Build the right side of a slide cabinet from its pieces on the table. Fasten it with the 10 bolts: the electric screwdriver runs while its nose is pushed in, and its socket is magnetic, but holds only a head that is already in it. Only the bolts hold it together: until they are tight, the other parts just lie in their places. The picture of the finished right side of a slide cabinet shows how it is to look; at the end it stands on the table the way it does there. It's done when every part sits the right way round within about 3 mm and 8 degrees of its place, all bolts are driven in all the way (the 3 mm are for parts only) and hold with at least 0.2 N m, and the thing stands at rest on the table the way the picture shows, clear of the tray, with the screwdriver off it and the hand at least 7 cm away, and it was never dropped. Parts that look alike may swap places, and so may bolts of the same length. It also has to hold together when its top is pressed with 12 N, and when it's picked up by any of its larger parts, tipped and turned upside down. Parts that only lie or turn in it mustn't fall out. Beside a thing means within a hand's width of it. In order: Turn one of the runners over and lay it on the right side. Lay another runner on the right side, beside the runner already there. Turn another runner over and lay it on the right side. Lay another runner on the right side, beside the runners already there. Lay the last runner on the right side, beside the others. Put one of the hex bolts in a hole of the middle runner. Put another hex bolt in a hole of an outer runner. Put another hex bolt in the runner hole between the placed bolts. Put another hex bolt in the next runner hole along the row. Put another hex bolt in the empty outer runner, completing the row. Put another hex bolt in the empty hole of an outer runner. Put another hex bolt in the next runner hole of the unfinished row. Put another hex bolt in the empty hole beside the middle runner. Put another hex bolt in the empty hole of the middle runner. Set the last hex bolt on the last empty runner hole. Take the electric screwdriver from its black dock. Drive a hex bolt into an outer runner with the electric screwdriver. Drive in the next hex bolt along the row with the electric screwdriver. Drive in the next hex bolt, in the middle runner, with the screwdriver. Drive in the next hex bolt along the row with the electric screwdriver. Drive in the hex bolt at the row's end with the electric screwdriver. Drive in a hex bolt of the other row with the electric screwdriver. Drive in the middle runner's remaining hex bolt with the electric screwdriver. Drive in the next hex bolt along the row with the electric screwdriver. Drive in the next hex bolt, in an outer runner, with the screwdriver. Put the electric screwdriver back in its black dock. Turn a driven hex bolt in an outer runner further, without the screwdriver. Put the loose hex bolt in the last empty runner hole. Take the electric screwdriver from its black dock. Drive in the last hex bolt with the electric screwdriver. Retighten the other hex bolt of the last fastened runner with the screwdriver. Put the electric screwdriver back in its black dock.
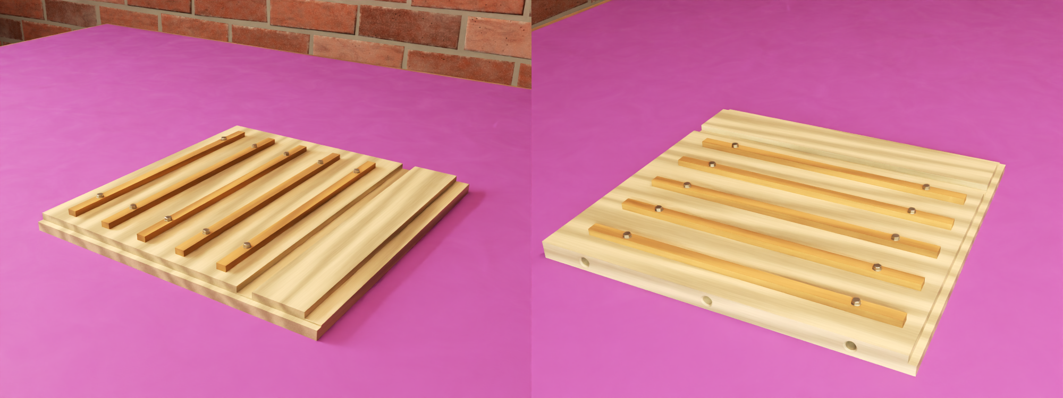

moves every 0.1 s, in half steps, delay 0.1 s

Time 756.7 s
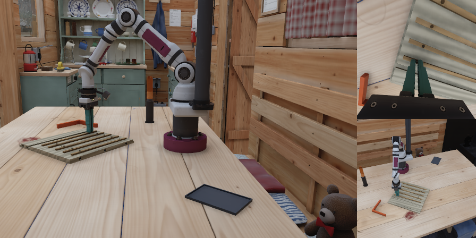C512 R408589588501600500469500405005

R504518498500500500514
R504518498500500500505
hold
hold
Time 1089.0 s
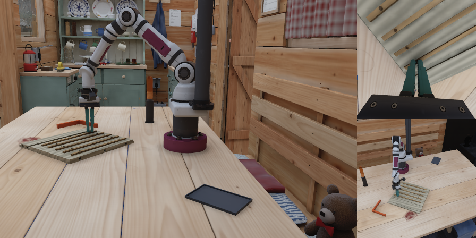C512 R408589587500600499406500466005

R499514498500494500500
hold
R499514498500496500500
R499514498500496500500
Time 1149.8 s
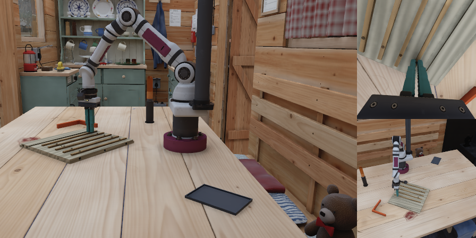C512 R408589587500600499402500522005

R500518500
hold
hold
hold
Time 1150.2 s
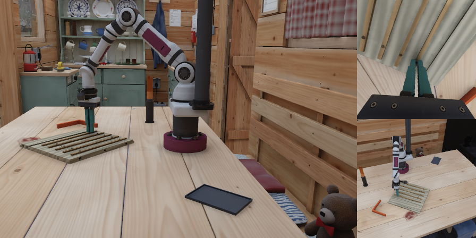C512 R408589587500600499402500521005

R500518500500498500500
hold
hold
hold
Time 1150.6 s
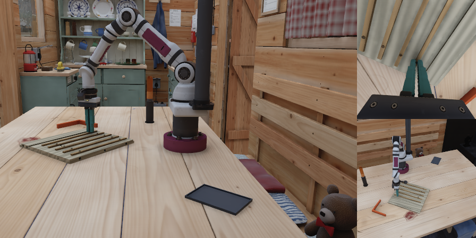C512 R408589587500600499402500520005

hold
hold
hold
hold
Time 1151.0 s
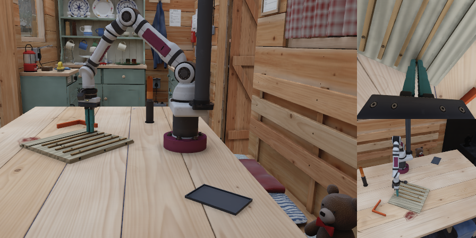C512 R408589587500600499402500520005

R500518500500498500500
hold
R500518500500496500500
hold
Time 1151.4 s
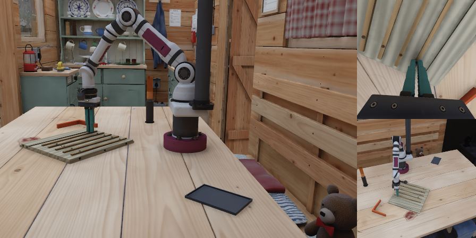C512 R408589587500600499402500520005

R500518500500496500500
hold
R500518500500496500500
hold
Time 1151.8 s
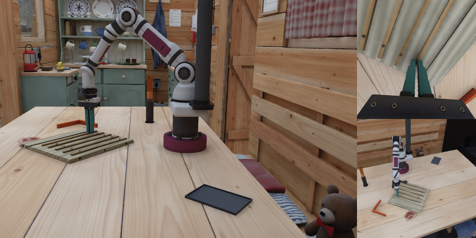C512 R408589587500600499402500519005

R500518500500496500500
R500518500500496500500
hold
R500518500500496500500
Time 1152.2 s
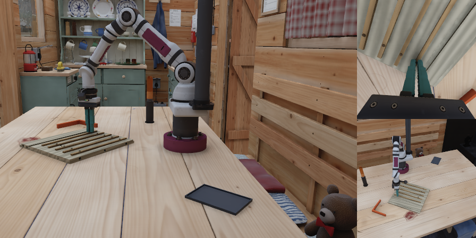C512 R408589587500600499401500517005

hold
R500518500500496500500
hold
R500518500500496500500
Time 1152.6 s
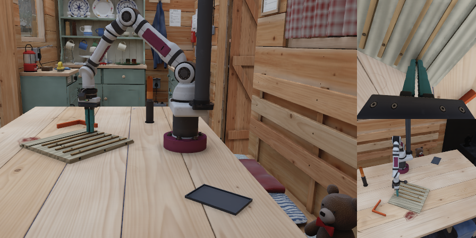C512 R408589587500600499401500515005

hold
R500520500500496500500
hold
R500520500500496500500
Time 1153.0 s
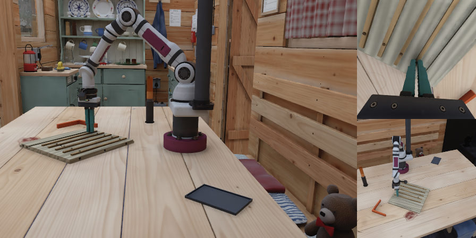C512 R408589587500600499401500514005

hold
R500518500
R500518500500496500500
hold
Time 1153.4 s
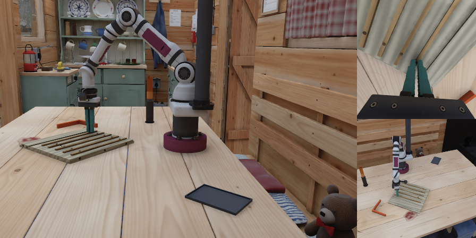C512 R408589587500600499401500513005

R500518500500496500500
hold
R500518500500496500500
hold
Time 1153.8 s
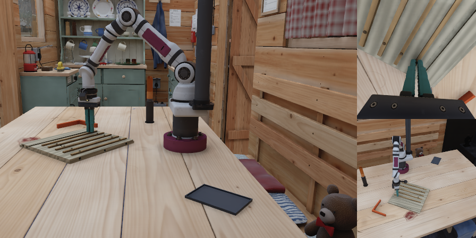C512 R408589587500600499401500511005

R500518500500496500500
hold
R500518500500496500500
hold
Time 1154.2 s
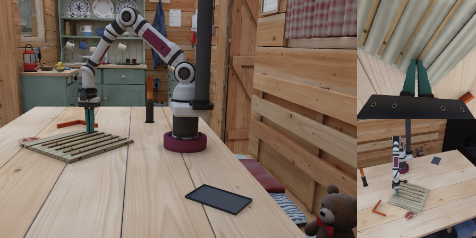C512 R408589587500600499400500509005

R500518500500496500500
hold
hold
R500518500500496500500
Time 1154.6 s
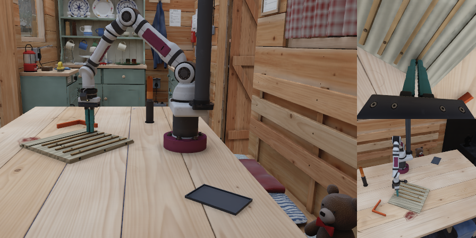C512 R408589587500600499400500508005

hold
hold
R498518501500496500500
hold
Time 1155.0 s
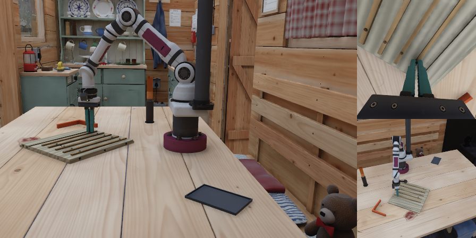C512 R408589587500600499400500507005

hold
hold
R500518500500496500500
hold
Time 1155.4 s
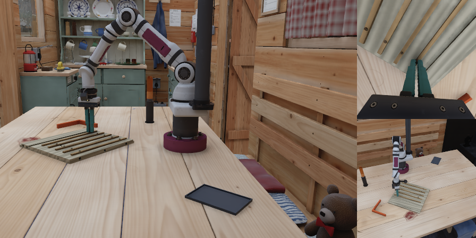C512 R408589587500600499400501506005

hold
R500518500500496500500
hold
hold
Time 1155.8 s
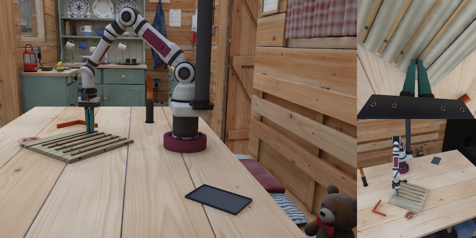C512 R408589587501600499400501504005

R500518500500498500500
R500518500500496500500
hold
hold
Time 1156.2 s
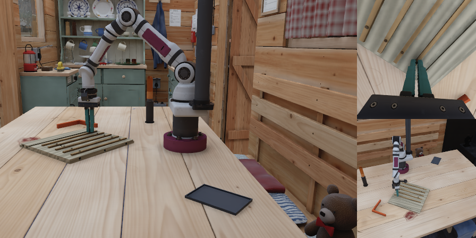C512 R408589587501600499400501502005

R500518500500496500500
hold
hold
R500518500498496501500
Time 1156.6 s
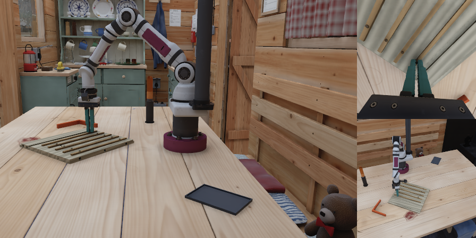C512 R408589587501600499400501501005

hold
R500518500500496500500
hold
hold
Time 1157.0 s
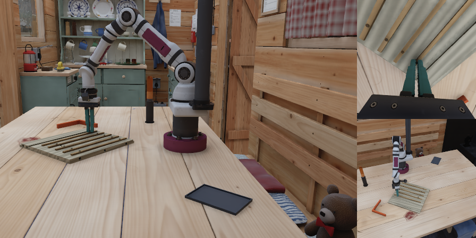C512 R408589587500600499400500499005

R500518500500496500500
hold
hold
R500518500500498500500
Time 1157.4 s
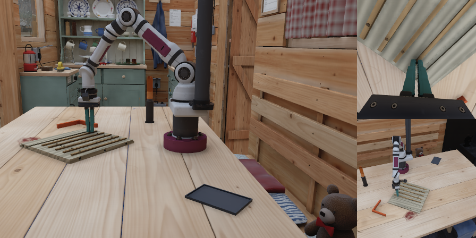C512 R408589587500600499400500498005

R500518500500496500500
hold
hold
R500518500500496500500
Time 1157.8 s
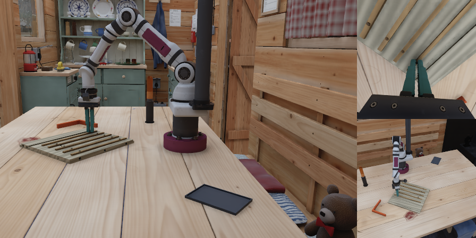C512 R408589587500600499400500497005

hold
hold
R500518500500498500500
R500518500500496500500
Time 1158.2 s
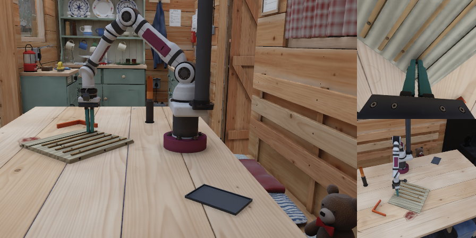C512 R408589587500600499400500495005

hold
hold
R500516500498496501500
hold
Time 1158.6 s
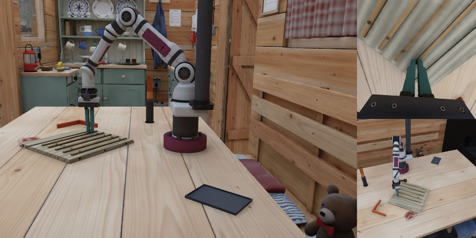C512 R408589587500600499400500494005

hold
hold
hold
hold
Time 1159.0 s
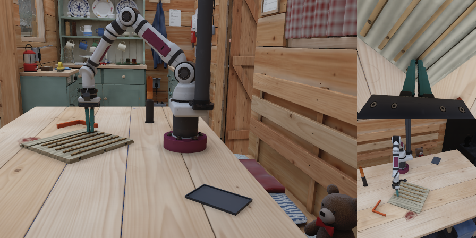C512 R408589587500600499400500493005

hold
hold
hold
hold
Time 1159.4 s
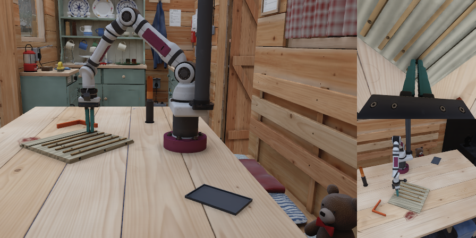C512 R408589587500600499400500493005

hold
hold
hold
R500516500500498500500
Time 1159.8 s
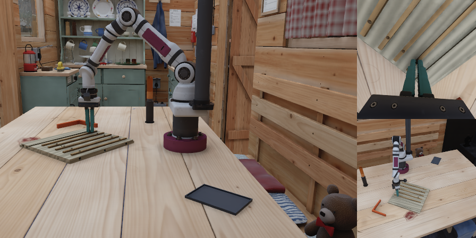C512 R408589587500600499400500493005

hold
R500518500500496500500
hold
R500518500500496500500
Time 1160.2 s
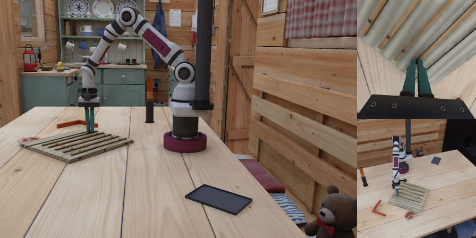C512 R408589587500600499400500491005

R500518500500496500500
R500518500500494500500
hold
R500518500500496500500
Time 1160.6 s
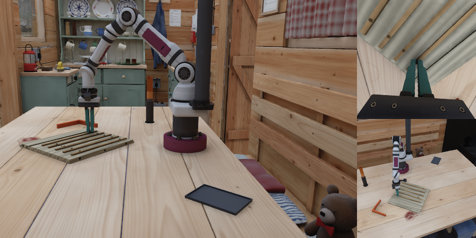C512 R409589587500600499401500489005

R500518500500496500500
R500518500500496500500
R500518500500496500500
R500518500500494500500
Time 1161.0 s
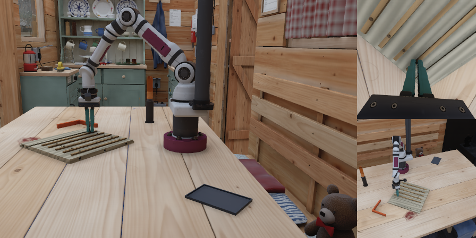C512 R409589587500600499401500488005

hold
R500518500500496500500
R500518500500496500500
R500518500500496500500
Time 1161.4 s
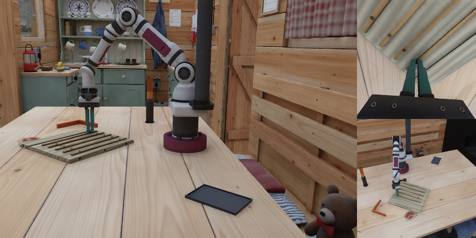C512 R409589587500600499401500485005

R500518500500496500500
R500518500500494500500
hold
R500518500500496500500
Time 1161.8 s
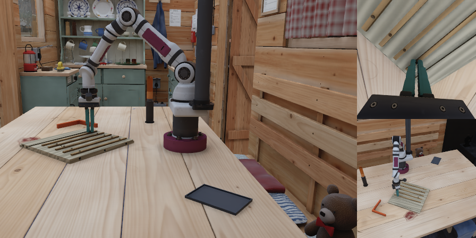C512 R409589587500600499401500483005

R500518500500496500500
R500518500500494500500
hold
R500518500500496500500
